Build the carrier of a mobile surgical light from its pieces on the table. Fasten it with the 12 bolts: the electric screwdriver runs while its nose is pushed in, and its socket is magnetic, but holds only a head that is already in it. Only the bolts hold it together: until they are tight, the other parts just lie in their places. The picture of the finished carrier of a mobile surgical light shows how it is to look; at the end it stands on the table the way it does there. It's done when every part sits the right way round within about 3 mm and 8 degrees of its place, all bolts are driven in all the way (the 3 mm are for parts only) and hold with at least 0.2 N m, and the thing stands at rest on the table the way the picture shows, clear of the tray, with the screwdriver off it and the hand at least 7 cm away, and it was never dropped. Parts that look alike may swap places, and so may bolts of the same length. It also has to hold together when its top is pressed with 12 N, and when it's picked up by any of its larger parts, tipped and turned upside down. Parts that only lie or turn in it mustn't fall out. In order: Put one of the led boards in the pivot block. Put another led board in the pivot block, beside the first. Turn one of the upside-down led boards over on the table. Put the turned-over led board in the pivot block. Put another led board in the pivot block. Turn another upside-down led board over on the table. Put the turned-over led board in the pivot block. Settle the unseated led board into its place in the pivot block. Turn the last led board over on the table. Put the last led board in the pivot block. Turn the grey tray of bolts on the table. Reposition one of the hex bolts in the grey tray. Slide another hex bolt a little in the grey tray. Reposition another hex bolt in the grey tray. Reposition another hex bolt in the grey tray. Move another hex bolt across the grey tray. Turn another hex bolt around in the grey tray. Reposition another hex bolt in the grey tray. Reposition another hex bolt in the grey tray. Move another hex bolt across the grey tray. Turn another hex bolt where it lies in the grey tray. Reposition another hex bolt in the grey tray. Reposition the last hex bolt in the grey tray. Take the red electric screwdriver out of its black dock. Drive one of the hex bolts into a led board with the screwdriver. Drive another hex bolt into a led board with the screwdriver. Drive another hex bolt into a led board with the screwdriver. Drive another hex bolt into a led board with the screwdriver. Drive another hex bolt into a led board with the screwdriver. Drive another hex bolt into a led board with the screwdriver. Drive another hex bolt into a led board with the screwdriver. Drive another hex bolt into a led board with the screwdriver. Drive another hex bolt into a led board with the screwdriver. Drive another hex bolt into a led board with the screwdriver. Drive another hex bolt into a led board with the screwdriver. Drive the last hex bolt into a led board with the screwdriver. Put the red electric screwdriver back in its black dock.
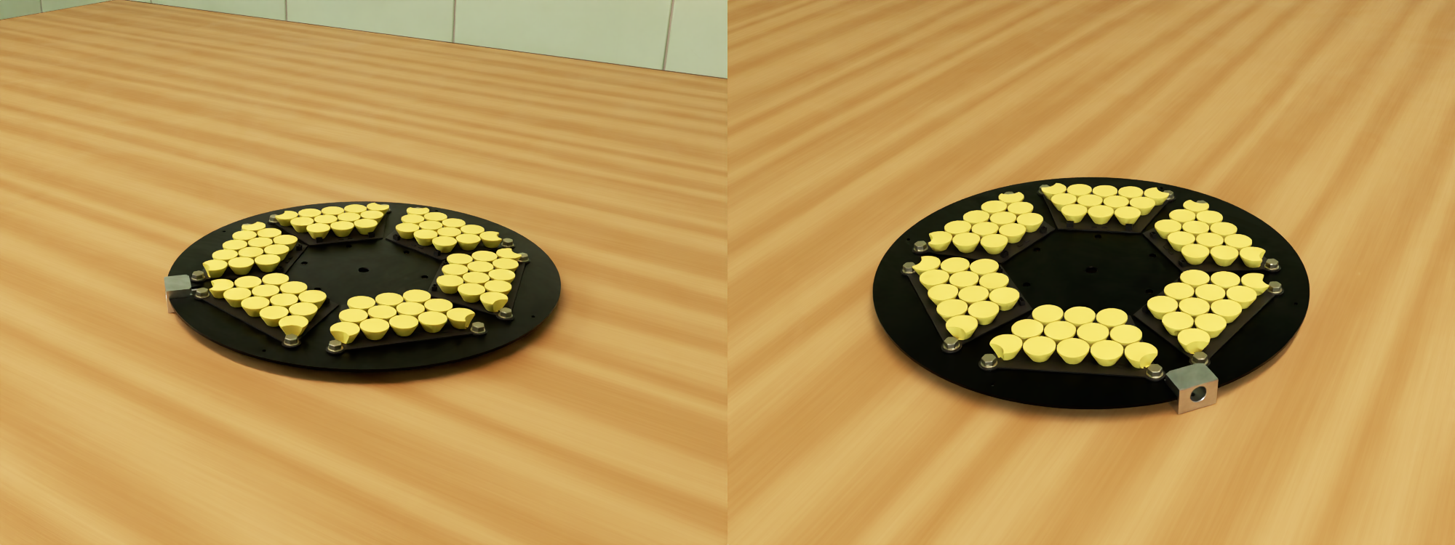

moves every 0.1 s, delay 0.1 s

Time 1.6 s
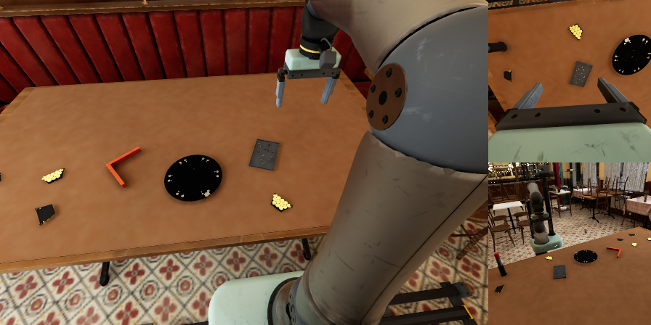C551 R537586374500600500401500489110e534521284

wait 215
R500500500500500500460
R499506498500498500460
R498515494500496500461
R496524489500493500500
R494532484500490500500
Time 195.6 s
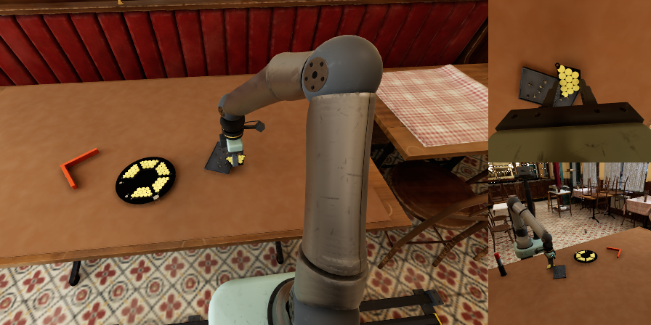C551 R486653380499600500528501404037e531540325

R456501485500471500500
R456501484500471500500
R456503485500471500500
R455503486500471501500
R455501487500471501500
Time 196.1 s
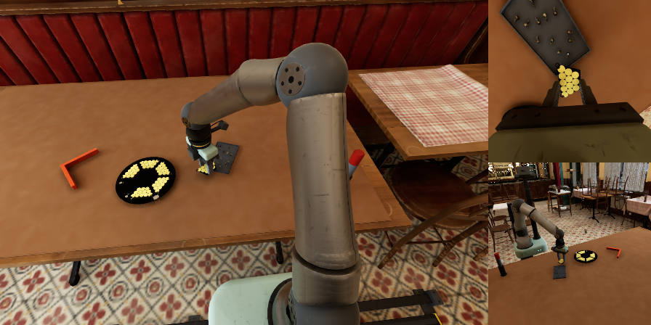C551 R462654372499600500576500435037e521545330

R455499488500471500500
R454500489500471500500
R453502490500471500500
R453502490501471500500
R453501489501471501500
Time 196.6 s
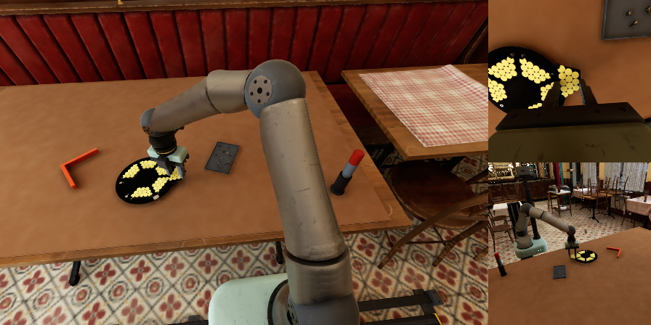C551 R436654366500600499599500486037e508555335

R454501489500471501500
R454502490500471500500
R453502489500472500500
R454502489500474501500
R462502491500478501500
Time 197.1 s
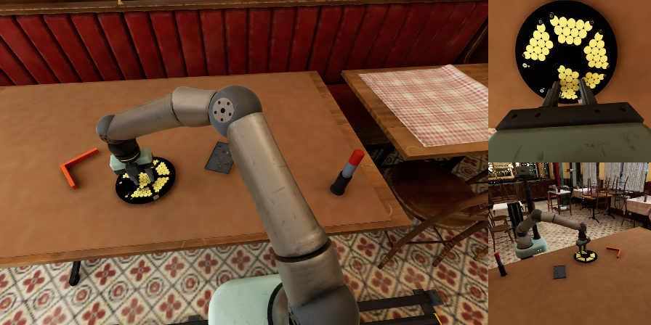C551 R410655360500600499591501540037e490569337

R474502493501485500500
R487501497501492500500
hold
hold
hold
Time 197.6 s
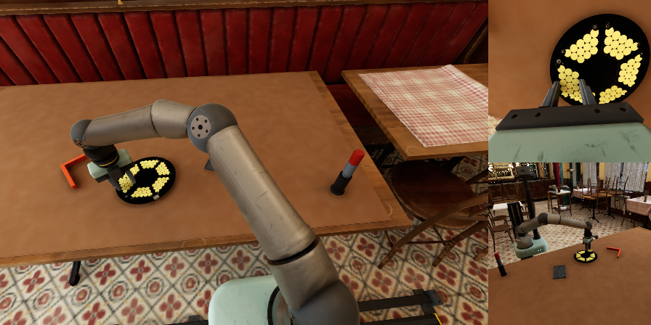C551 R400656357500600500582500558037e484573335

hold
R500501500
R500506501
R500510501
R499509501500499500500
R499506500
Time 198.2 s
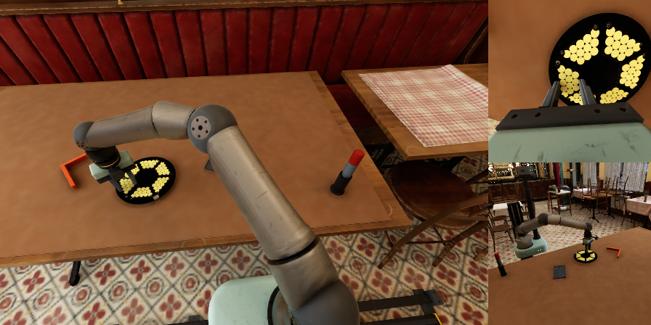C551 R400658358500600500582500558037e484575336

R500504501
R500504501
hold
hold
hold
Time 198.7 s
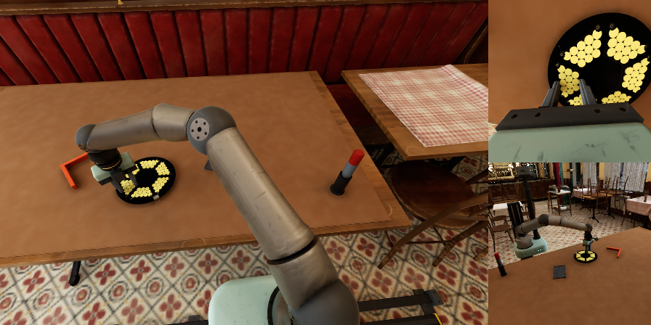C551 R400660358500600500581501558037e484576336

hold
hold
R500502500500500500509
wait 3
R500499500
R499494500
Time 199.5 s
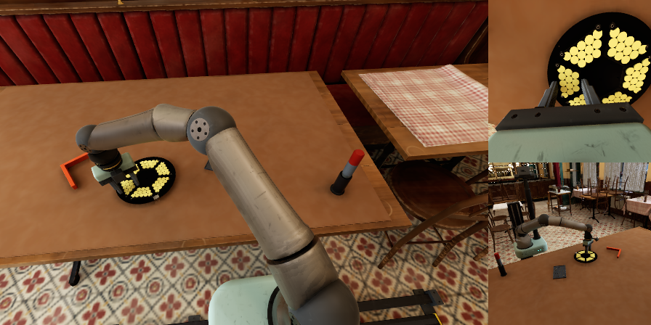C551 R400660358500600500581500558046e484576336

R499489500
R500483499e503495500
R501479500
R501480501
R500485500
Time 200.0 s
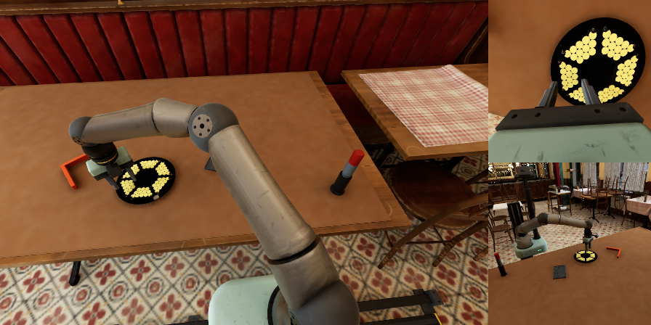C551 R400651358499600500581501558046e485572336

R500492500
R500497500
hold
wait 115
R500500500500500500540
R505499502500502500540
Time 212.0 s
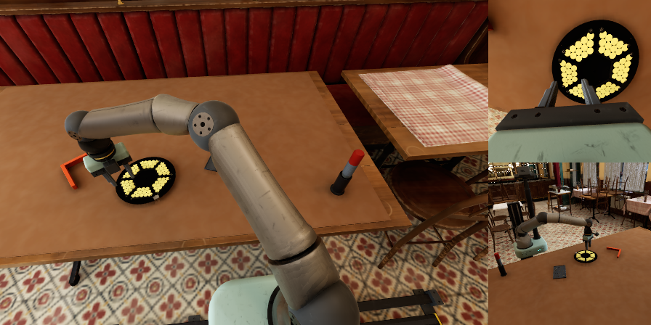C551 R400649358500600500581501558047e485572335

R512497506500505500540
R522494511500509500524
R532491515500512500500
R538489518500514500500
R541489520500515500500
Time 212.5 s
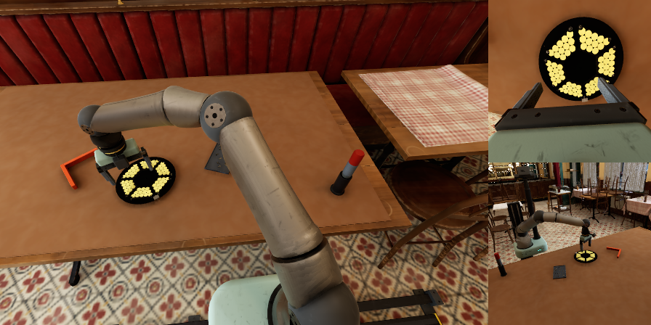C551 R412646363499600500589500545110e497564337

R542491521499515500500
R542492521499515500500
R541495521500514500500
R541497519500514499500
R542500519500514499500
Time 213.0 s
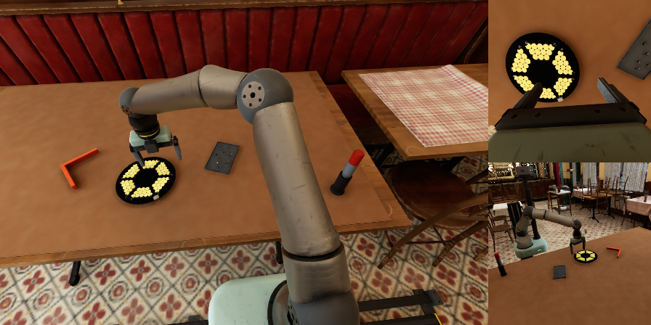C551 R435642375499600500598501518110e513555337

R541504519500514500500e527494502
R541507519500513500500
R541510520499512500500
R542512519500512500500
R542513518500512500500
